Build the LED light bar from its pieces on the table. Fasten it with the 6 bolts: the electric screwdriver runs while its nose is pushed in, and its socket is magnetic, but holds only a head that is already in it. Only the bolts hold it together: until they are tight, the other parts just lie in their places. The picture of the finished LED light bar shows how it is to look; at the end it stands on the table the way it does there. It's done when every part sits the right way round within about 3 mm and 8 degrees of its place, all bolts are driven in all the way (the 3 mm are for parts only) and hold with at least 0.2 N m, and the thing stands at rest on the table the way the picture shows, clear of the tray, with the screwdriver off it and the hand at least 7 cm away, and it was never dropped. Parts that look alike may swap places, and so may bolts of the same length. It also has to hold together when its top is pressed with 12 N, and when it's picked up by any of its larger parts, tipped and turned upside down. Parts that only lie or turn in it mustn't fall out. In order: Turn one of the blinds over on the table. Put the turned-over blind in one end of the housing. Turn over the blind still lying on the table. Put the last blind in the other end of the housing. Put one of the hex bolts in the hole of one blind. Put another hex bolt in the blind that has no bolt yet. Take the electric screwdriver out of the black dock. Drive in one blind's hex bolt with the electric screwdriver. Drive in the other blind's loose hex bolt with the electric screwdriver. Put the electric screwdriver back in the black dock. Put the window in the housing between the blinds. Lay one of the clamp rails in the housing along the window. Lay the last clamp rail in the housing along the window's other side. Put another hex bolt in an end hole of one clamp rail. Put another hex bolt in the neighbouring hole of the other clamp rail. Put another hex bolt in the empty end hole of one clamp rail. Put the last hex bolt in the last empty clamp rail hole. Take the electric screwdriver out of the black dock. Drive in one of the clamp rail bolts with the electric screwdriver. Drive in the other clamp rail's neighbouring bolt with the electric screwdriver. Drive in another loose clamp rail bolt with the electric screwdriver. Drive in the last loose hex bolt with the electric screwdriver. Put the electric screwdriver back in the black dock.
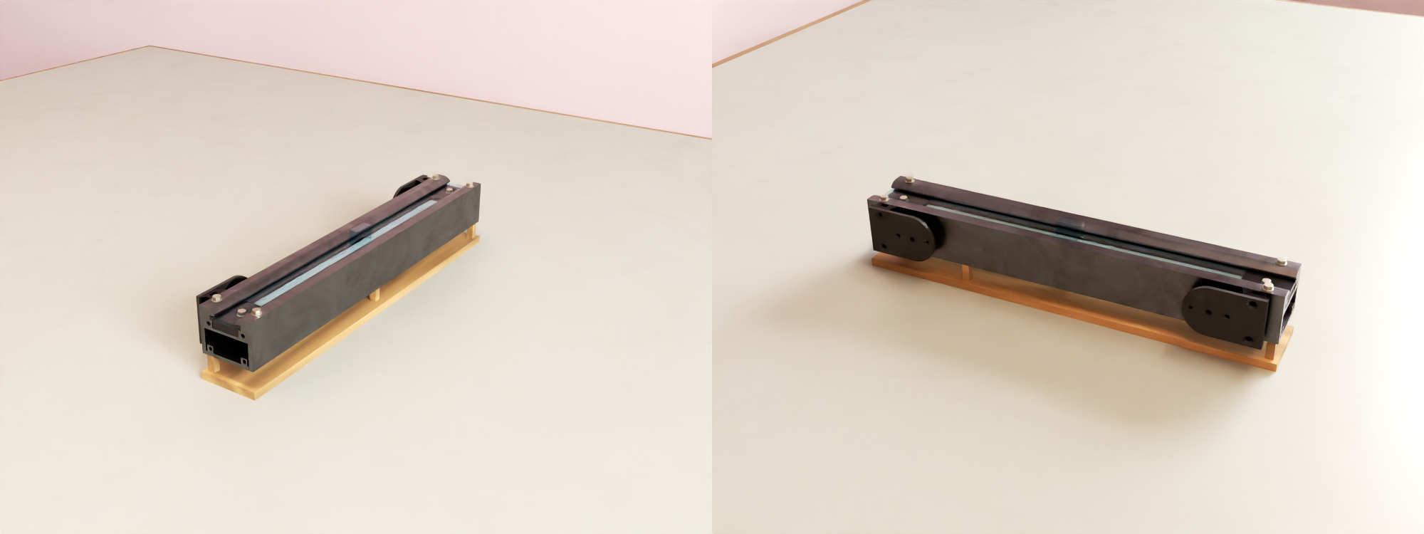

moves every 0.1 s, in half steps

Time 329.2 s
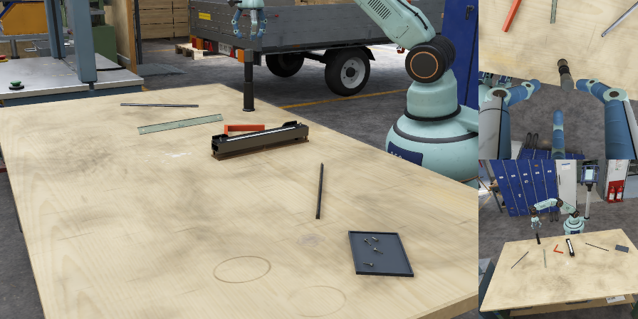C520 R510552713499600500488500599065t500459647i535520647m465520647e581497662

R505516537501536502500
R505512526500528500500
R503506512502514499500
hold
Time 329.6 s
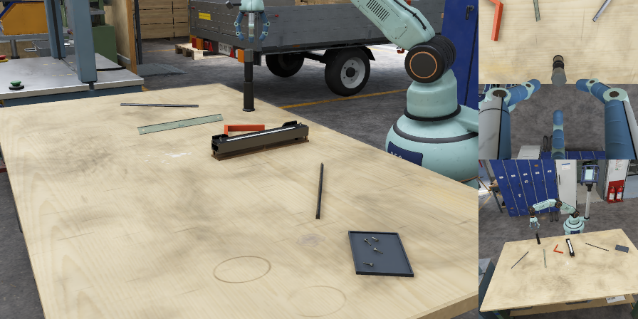C520 R511555718499600501505500600065t500459647i535520647m465520647e580499666

R499500498500500500500
hold
hold
hold
hold
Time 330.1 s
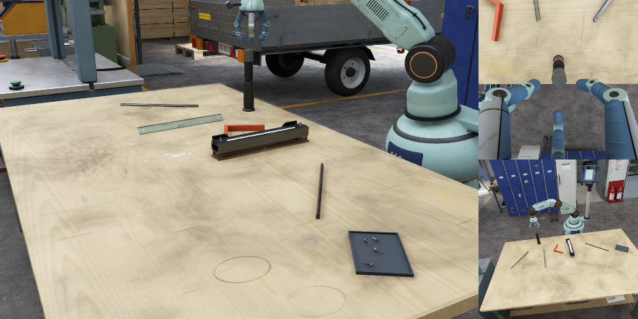C520 R511555718499600500505500600065t500459647i535520647m465520647e580499666

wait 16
R498504501500502500500
R495512498502508499500
R491520495501514497500
R487526495501518497500
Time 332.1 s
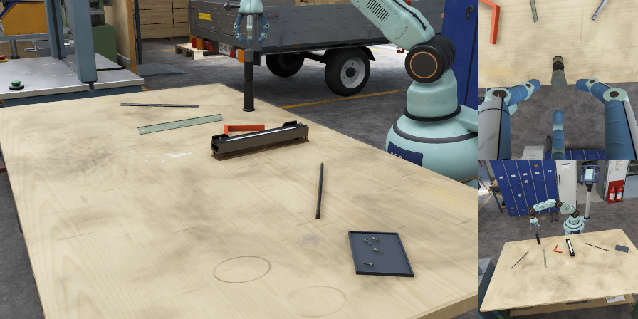C520 R510557718500600501510499599065t500459647i535520647m465520647e579500665

R488534497503516497500
R490540498501514497500
R495550498
R499560498500504500500
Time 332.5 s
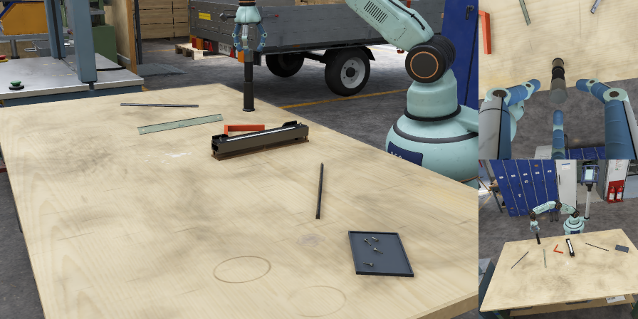C520 R508566717502600501520498598065t500459647i535520647m465520647e577502666

R500564500
R500564500
R500560500
R499550498
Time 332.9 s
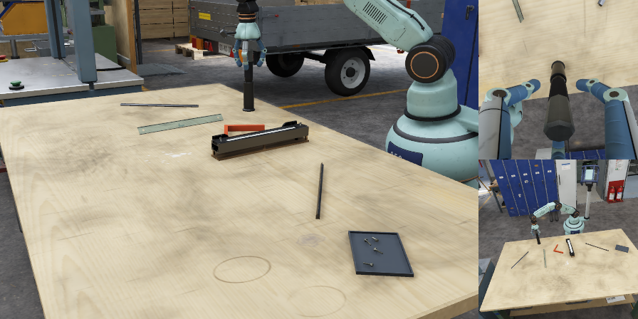C520 R508580717502600501521498598065t500459647i535520647m465520647e576504665

R500536500
R501522502
R501512502
hold
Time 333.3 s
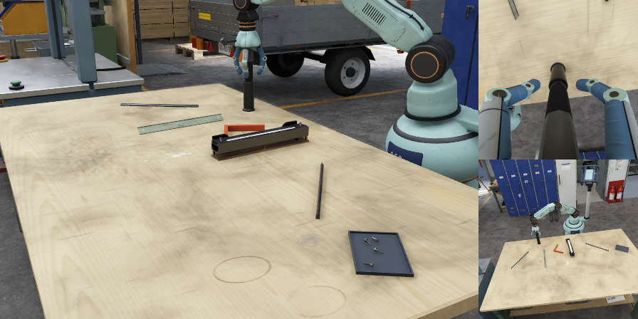C520 R508586717502600501521498598065t500459647i535520647m465520647e575505666

hold
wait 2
R500500500
R502504499
R502508499
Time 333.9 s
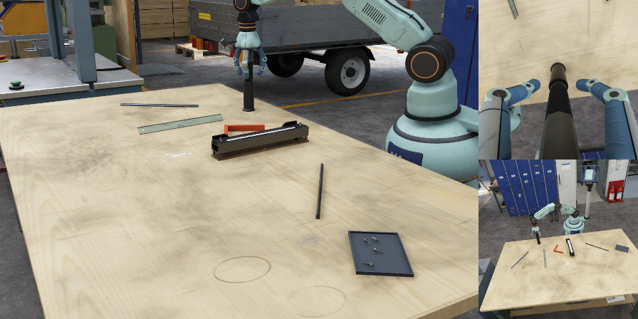C520 R508586717502600501521498598065t500459647i535520647m465520647e575505666

R500508500
R500506500
R500504500
R501504502
R501506502
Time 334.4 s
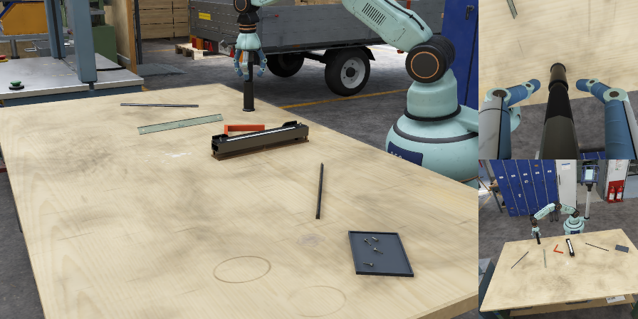C520 R508587717502600502521498598065t500459647i535520647m465520647e575505666

R500500500
hold
hold
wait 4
Rt500505500i495497500m504497500
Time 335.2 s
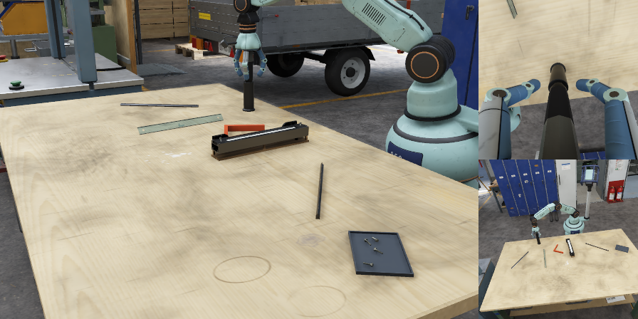C520 R508587717502600501521498598065t500460647i535520647m465520647e575505666

hold
Rt500505500m505498500
Rt500505500i495497500m505498500
Rt500505500i495497500m505498500
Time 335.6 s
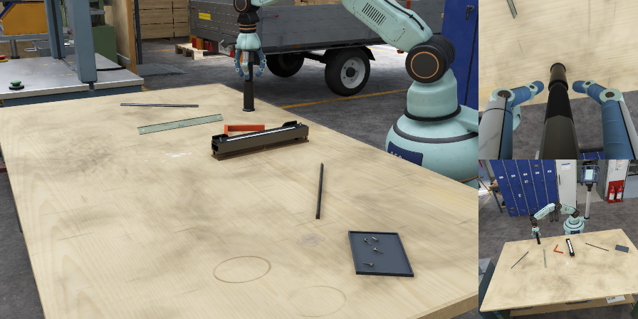C520 R508587717502600501521498598051t500466647i529517647m471517647e575505666

Rt500505500i495497500m504497500
Rt500505500i495497500m504497500
Rt500505500i495497500m504497500
Rt500505500i495497500m505498500
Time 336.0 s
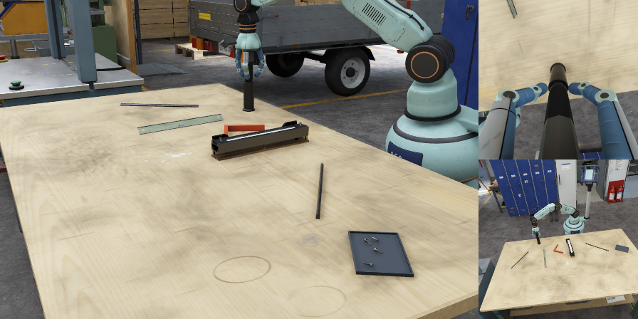C520 R508587717502600501521498598039t500473647i523513647m476514647e575505666

Rt500505500i495497500m505498500
Rt500505500i495497500m505498500
Rt500505500i495497500m504497500
Rt500505500i499500500m504497500
Rt500503499i495497498m504497499
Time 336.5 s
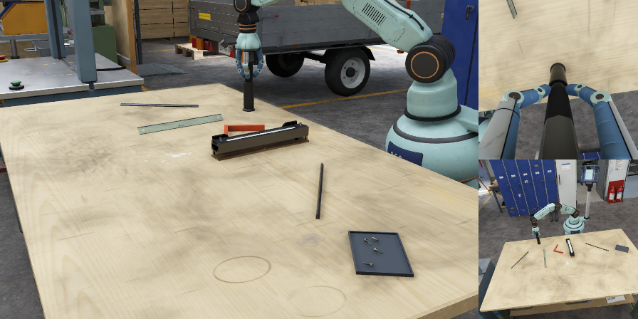C520 R508587717502600502521498598028t500479647i519511647m481511647e575505666

Rt500514493i480488489m518489490
Rt500525485i468481477m530482478
Rt500529482i463479471m535480472
Ri464479471
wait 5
Ri465478471
hold
hold
Rm535481473
hold
hold
R500498500
R500492500
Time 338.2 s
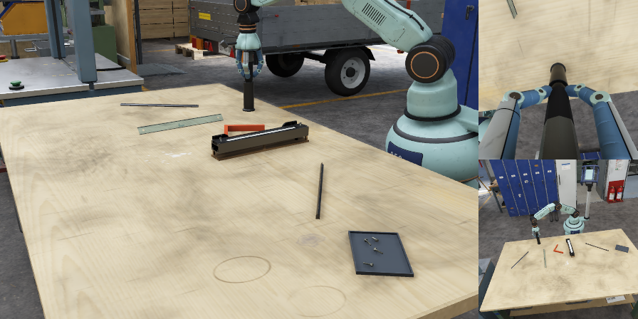C520 R508587717502600501521498598024t500481646i517510646m482511646e575505666

R500482500
R502468499499500503500
R501454497
R499442498499500503500
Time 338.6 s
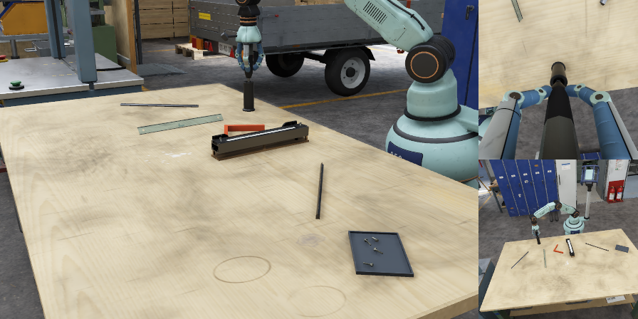C520 R508580717501600501521499598024t500481646i517510646m482511646e576503665

R500432500499500503500
R503426501m535481473
R504426500
R502432499
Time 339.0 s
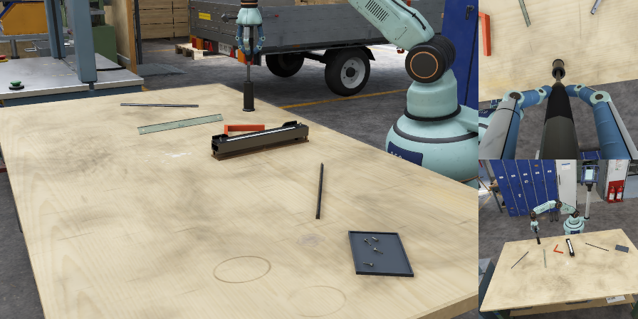C520 R508564717499600501521500598024t500481646i517510646m482511646e579500665

R502440499
R501454502
R499466503
R501484502
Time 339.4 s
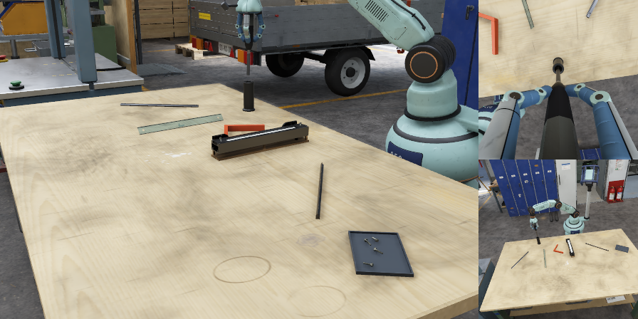C520 R508555717499600501521500598024t500481646i517510646m483511646e579501666

hold
hold
hold
hold
Rm535482473
hold
hold
Rt500527484
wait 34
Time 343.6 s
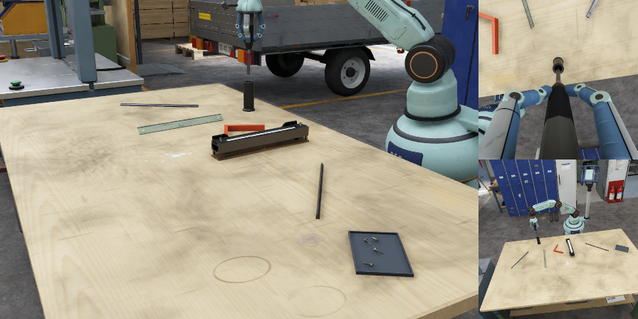C520 R509555717499600500521500598024t500481646i518510646m483511646e579501666

R497498493501494502500
R496496480501484502500
R494494466500470500500
R492496456500458500500
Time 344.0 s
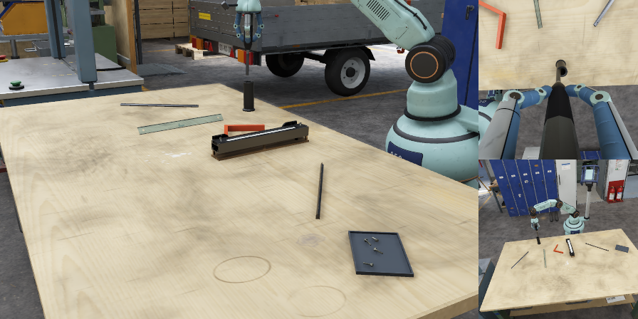C520 R508555713499600501508499600024t500481646i518510646m483511646e579498663

R487498445500452500500
R484498433500448500500
R482500418500446500500
R480504408500448500500
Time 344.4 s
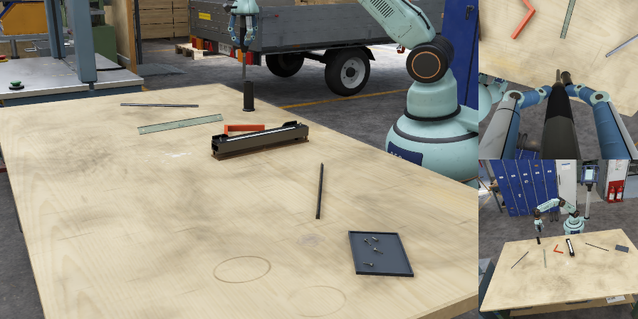C520 R504555699499600501470499596024t500481646i518510646m483511646e580494655

R477506401499448498500
R474506400497448499500
R476508399498448501500
R479506400500448500500
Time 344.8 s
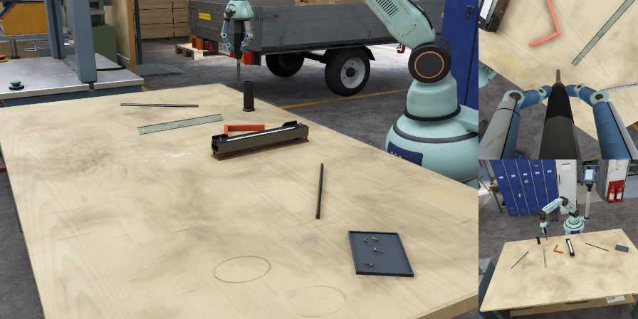C520 R499558674499600500432499573024t500481646i518510646m483511646e581491644

R479506400500448500500
R478508398498448501500
R479508400498448501500t501527484
R482506408498450501500t501527484
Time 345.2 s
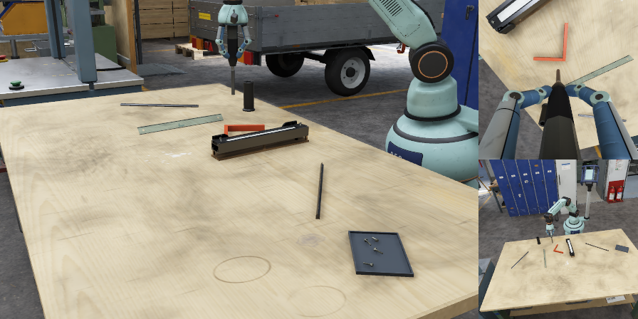C520 R494560652499600500409499541024t500481646i518510646m483511646e580491636

R482508408498450501500t501527484
R481514401500448500500t501527484
R478518398500448500500t501527484i465478470
R473518398500448500500t501527484
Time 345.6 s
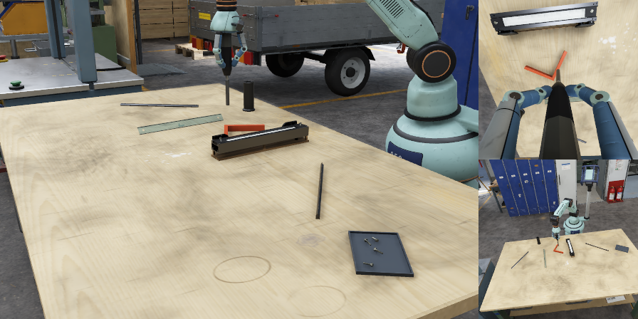C520 R490563630499600500400499503024t500481646i518510646m483511646e577493628

R473516403497448499500t501527484
R473518403497448499500t501527484
R474518404498448501500t501527484m534481473
R477516406500448500500t501527484
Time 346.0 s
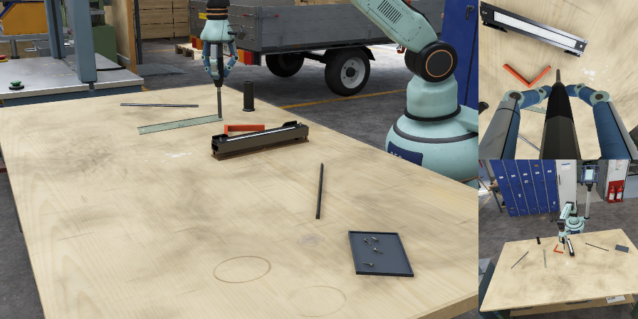C520 R484567609500600500407499464024t500481646i518510646m483511646e571500620

R480514413500448500500t501527484
R480516419498448501500t501527484
R481516430498448501500t501527484
R484514444498448501500t501527484
